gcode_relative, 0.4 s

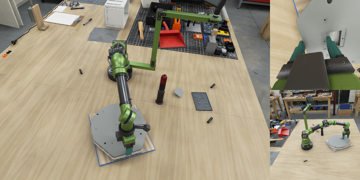R 557 163 53, 1 0 -100, -87 -49 0, 68. Camera 1027 251 896, -71 -10 -70, -18 98 5

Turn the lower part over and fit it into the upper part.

G91 G1 X-0.9 Y-0.4 Z-1.7 A0.1 B-0.1 C0.4 S58.0
